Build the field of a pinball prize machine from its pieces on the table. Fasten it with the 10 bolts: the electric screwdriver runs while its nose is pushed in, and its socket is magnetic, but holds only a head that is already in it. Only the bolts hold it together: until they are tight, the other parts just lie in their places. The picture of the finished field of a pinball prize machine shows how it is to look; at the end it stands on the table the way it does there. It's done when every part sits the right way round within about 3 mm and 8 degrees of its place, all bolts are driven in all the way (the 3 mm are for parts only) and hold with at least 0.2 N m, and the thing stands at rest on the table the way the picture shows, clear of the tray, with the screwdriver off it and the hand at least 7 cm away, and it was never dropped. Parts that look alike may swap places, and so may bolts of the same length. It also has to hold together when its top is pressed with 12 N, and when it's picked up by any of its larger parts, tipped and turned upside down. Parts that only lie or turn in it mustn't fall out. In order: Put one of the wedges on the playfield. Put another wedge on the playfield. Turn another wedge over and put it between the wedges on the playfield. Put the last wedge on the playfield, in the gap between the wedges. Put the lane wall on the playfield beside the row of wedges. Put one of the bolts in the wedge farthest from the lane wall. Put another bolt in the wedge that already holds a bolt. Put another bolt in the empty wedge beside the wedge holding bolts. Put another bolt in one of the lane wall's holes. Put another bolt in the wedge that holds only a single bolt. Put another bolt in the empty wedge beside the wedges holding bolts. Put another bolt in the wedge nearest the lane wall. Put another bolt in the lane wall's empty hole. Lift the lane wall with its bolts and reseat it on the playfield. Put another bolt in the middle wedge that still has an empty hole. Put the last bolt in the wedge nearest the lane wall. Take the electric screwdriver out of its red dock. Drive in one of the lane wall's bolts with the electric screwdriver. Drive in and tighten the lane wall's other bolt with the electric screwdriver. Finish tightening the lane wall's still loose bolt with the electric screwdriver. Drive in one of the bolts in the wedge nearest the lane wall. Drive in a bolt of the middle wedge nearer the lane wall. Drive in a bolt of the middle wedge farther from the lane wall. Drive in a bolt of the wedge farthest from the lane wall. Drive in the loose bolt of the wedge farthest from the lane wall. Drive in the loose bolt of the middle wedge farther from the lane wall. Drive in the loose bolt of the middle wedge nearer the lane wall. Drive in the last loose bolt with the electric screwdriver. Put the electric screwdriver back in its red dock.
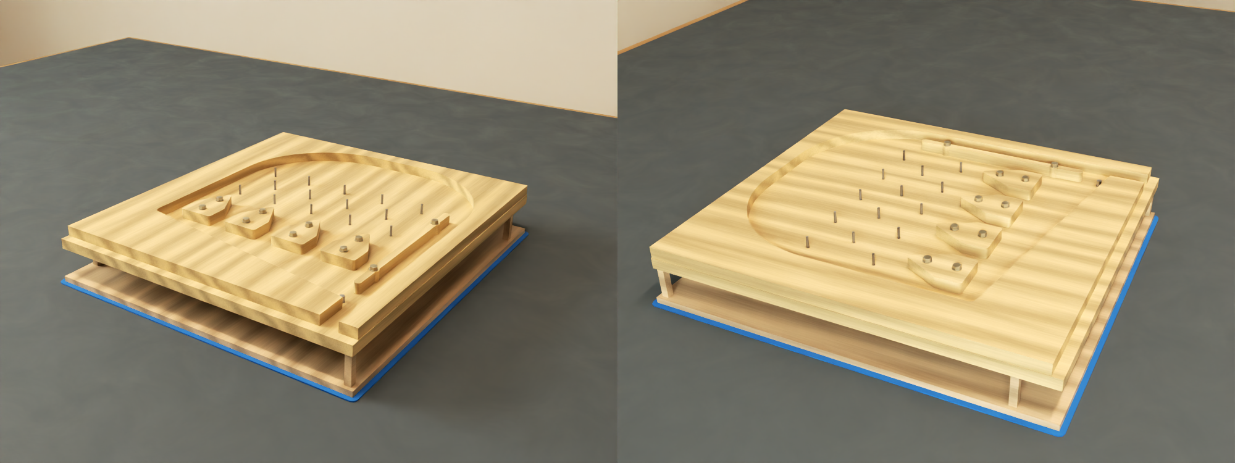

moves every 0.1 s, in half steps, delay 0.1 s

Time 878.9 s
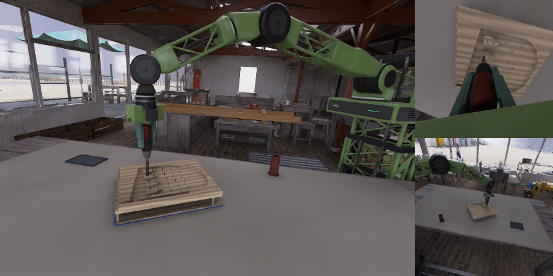C516 R452559412500600499568500574032e551451452

R500510500
hold
hold
hold
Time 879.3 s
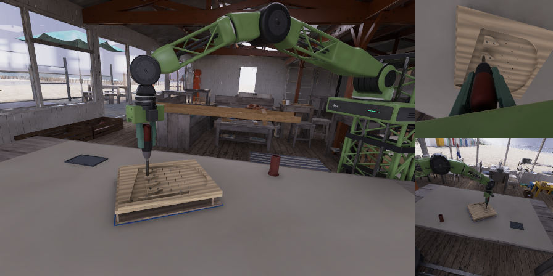C516 R452560412500600499568500574032e551451451

hold
hold
hold
R501510498
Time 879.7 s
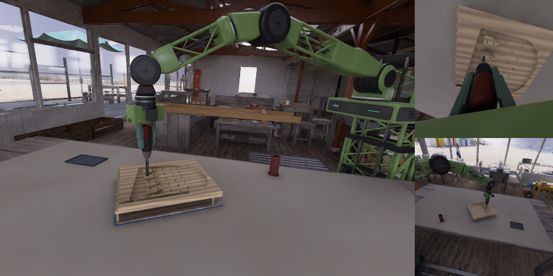C516 R452560412500600499568500574032e551451452

hold
hold
hold
R500510500
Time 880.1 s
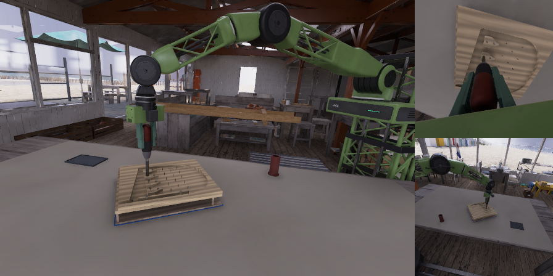C516 R452560412500600499568501574032e551451452

hold
hold
hold
hold
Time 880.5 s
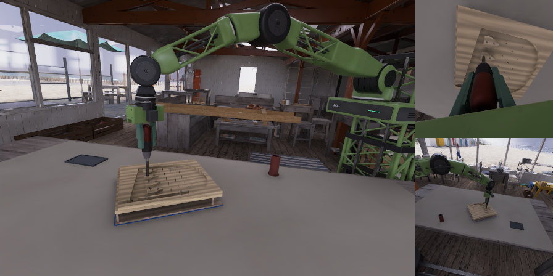C516 R452560412500600499568500574032e551451452

hold
hold
R503510499
hold
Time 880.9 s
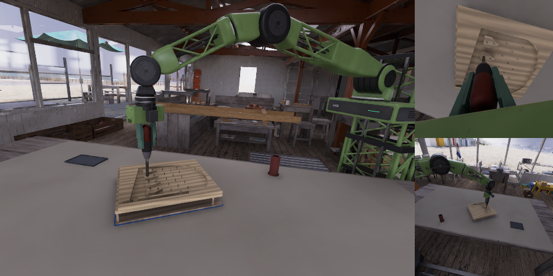C516 R452560412500600499568500574032e551451452

hold
hold
hold
hold
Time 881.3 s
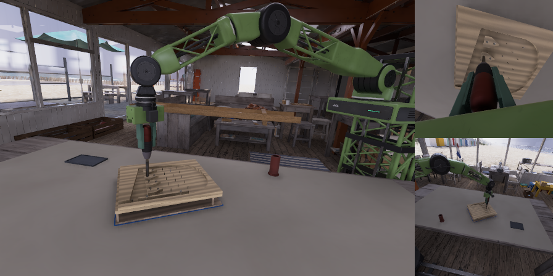C516 R452560412500600499567501574032e551451451

hold
hold
hold
R500506500
R500500500
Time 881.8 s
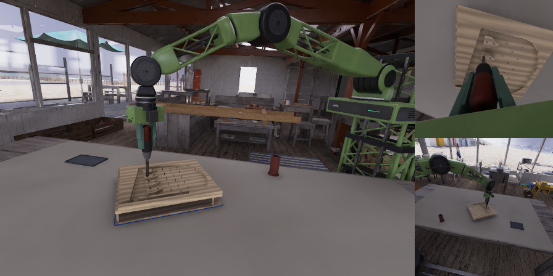C516 R452560412500600499568501574032e551451451

R500494500
R503488499
R501484498
R501480498
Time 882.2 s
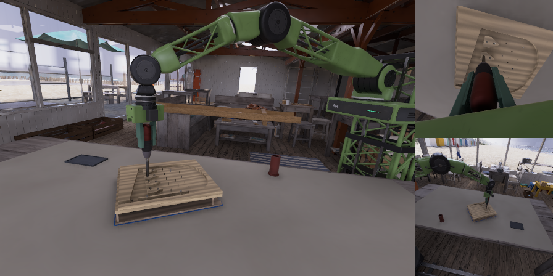C516 R452559412500600499568501574032e551450452

R502486494
R506490487
R512490474
R513494465
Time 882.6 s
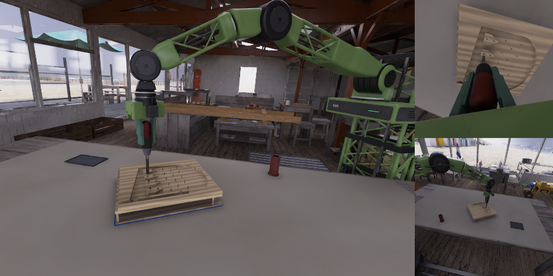C516 R453556410501600499568500574032e552448451

R513500465
R510504473
R507500485
R502500494
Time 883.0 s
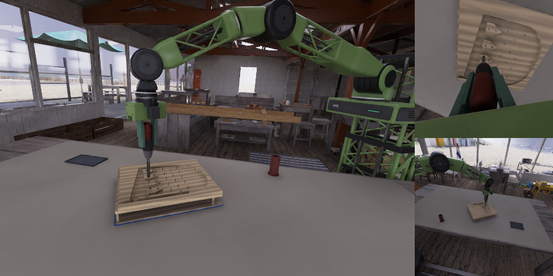C516 R456556403501600499568500574032e554449447

hold
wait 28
R501498498
R502498497
R502500494
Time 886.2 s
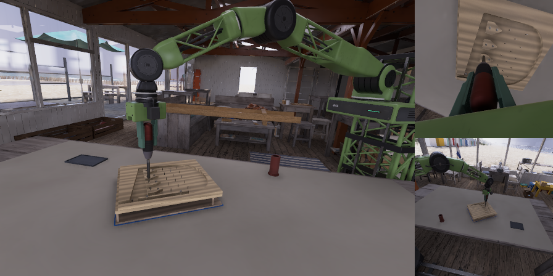C516 R456556403501600499568500574032e554449446

R504500491
R503500488
R503498492
hold
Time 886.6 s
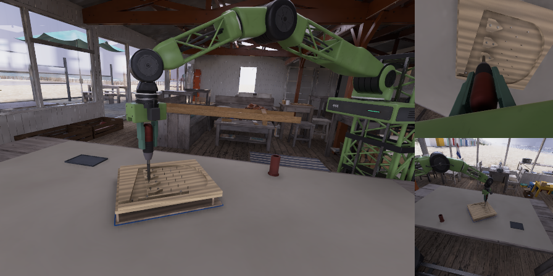C516 R456557401501600499568500574032e554449445

hold
hold
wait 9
R500500500
hold
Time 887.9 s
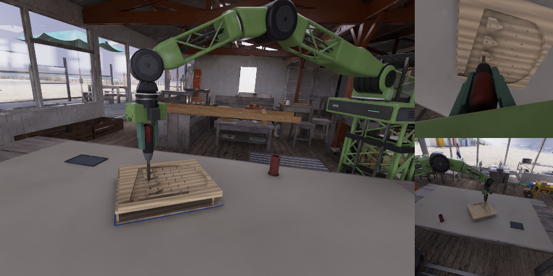C516 R457557401501600499568500574032e554450445

R500502500
R500502500
R500504500
R501504498
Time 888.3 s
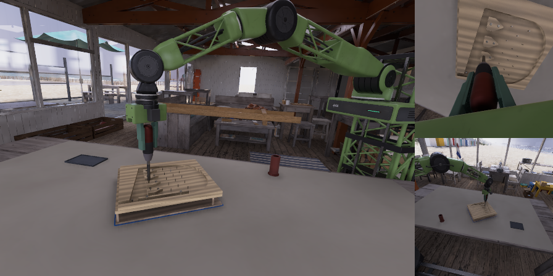C516 R456557401501600499568501574032e554450445

R501506498
R501510498
R500512500
R500514500
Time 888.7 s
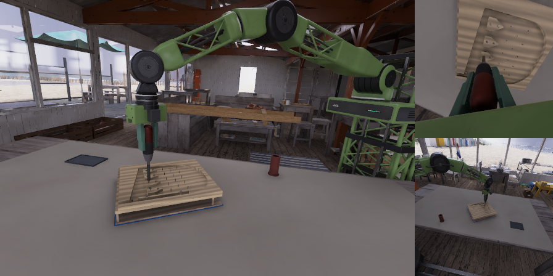C516 R457558401500600499568500574032e554450445

hold
R500510500
hold
R500510500
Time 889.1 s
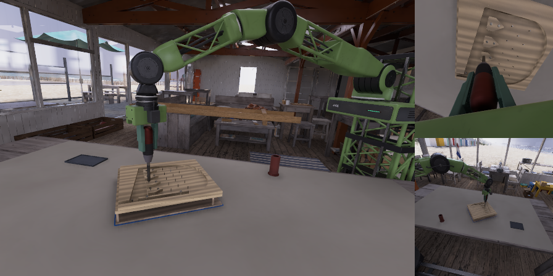C516 R457558401501600499568500574032e554451445

hold
hold
hold
R500510500
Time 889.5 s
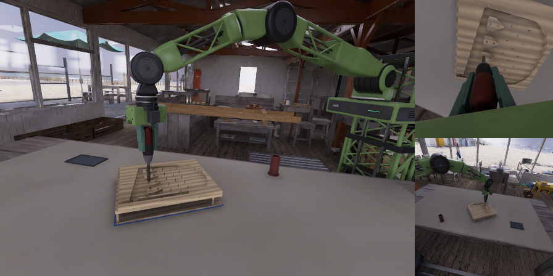C516 R456559401501600499568500574032e554451445

hold
hold
hold
R500510500
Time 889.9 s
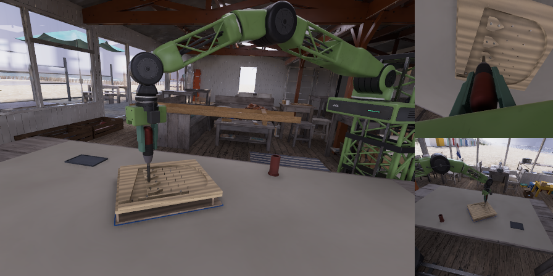C516 R456559401501600499568500574032e554452445

hold
hold
hold
R502510501
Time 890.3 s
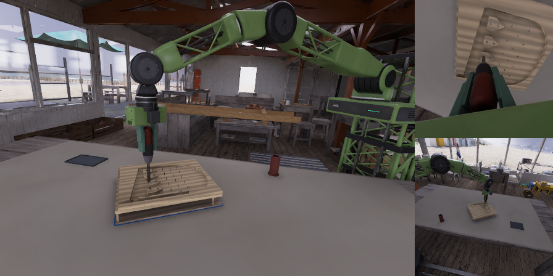C516 R456559401501600499568500574032e554452445

hold
hold
R500510500
hold
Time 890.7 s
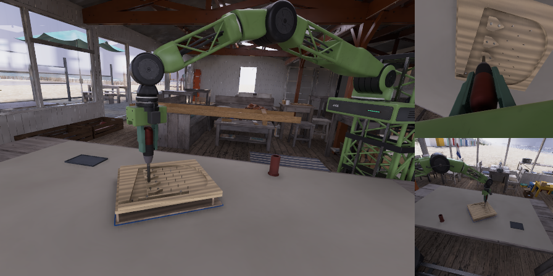C516 R457559401500600499568501574032e554451445

hold
hold
hold
hold
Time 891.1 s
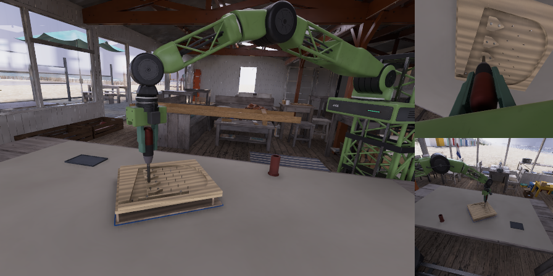C516 R457559401500600499568501574032e554451445

R500510500
hold
hold
hold
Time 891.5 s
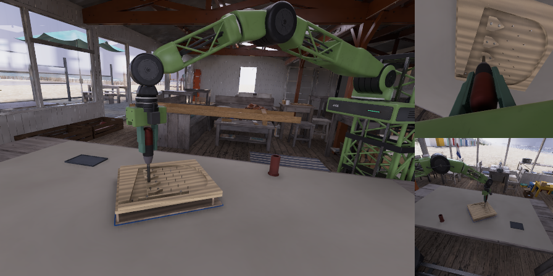C516 R456559401501600499568500574032e554452445

hold
R500510500
hold
hold
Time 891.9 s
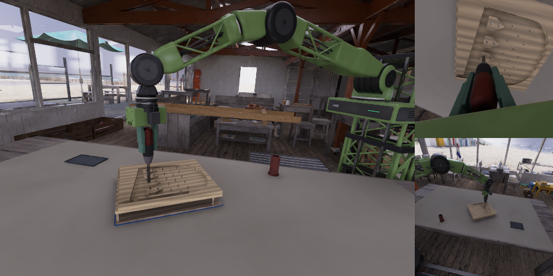C516 R456560401501600499568500574032e554452445

hold
hold
R500510500
hold
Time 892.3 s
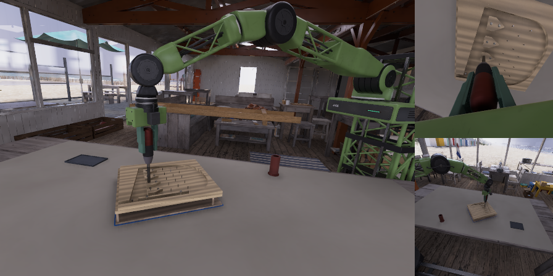C516 R456560401501600499568500574032e554452445

hold
hold
R500510500
hold
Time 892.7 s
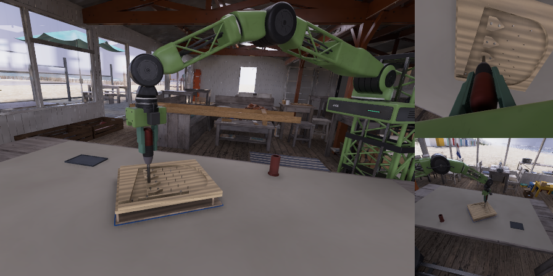C516 R456560401501600499568500574032e554452445

hold
hold
hold
hold
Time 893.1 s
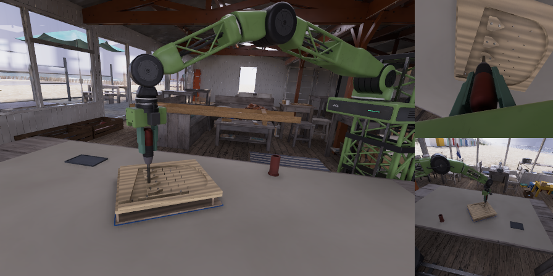C516 R457560401501600499567500574032e554452445

hold
hold
hold
R502504501
R502498501
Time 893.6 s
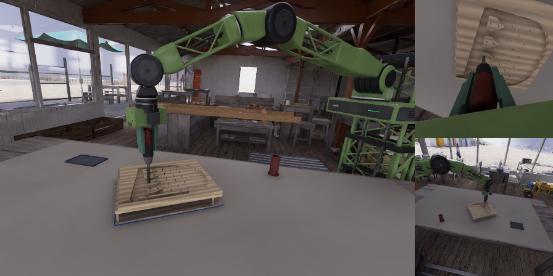C516 R456560401501600499568500574032e554452445

R500492500
R500490500
R500484500
R501480498
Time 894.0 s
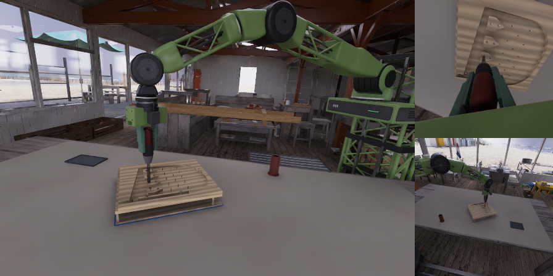C516 R456559401501600499568500574032e554451445

R504486491
R506492483
R510492473
R512494467
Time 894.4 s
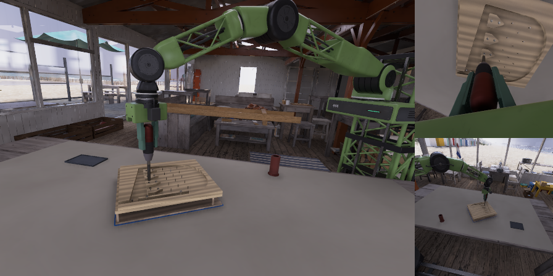C516 R457556398501600499568500574032e555450444

R511500469
R509502475
R506500487
R503498495
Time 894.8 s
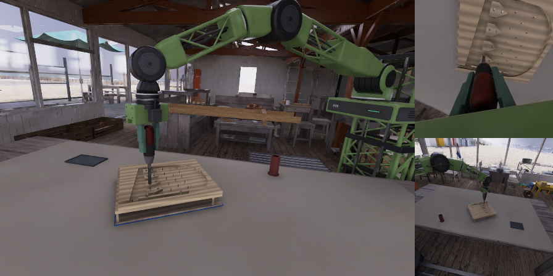C516 R460556392501600499568500574032e556451440

hold
hold
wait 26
R500500496
R502500494
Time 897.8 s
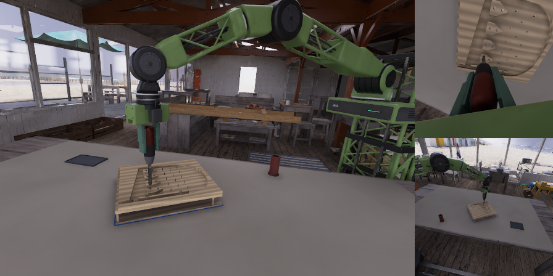C516 R460556392501600499568500574032e557450440

R503500492
R503498492
R504500491
R503500492
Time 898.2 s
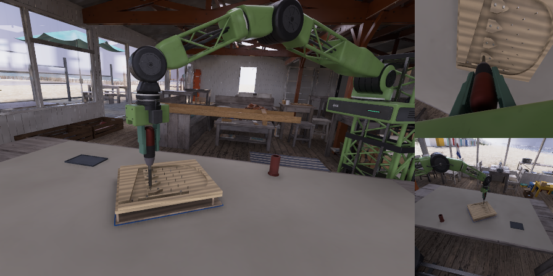C516 R460557390501600499568500574032e557451439

hold
R500498500
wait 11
R500500500
R500502500
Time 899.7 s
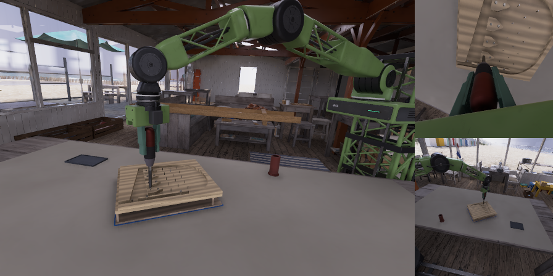C516 R461557389501600499568500574032e557451438

R500502500
R500502500
R500502500
R500506500
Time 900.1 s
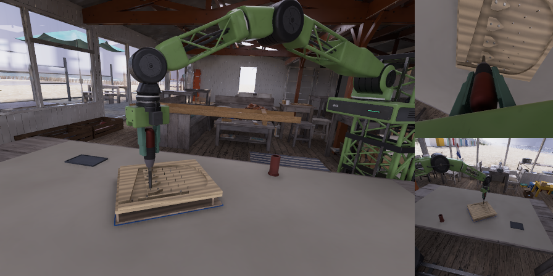C516 R461557389501600499568500574032e557452438

R500506500
R500508500
R500512500
R500512500
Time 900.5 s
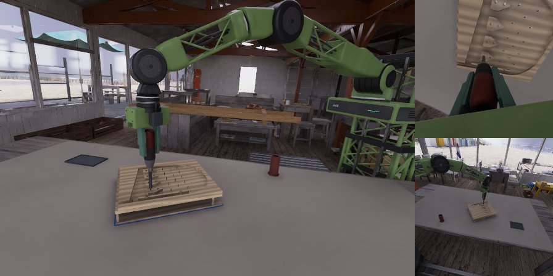C516 R461558389501600499568500574032e557453438

hold
R500510500
hold
hold
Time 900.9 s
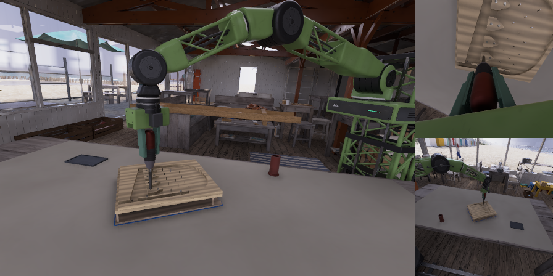C516 R461559389501600499568500574032e557453438

hold
hold
R500510500
hold
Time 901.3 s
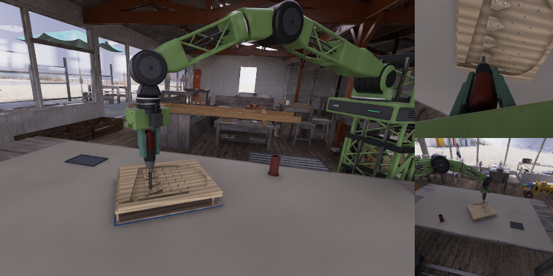C516 R461559389501600499568500574032e557453438

hold
hold
R500510500
hold
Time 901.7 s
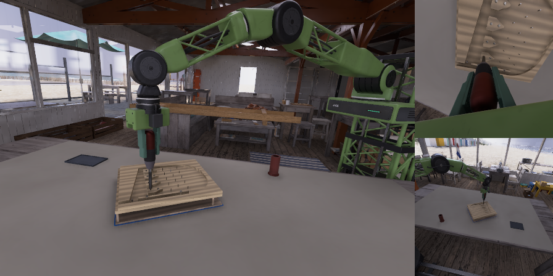C516 R461559389501600499568500574032e557453438

hold
hold
hold
R500510500
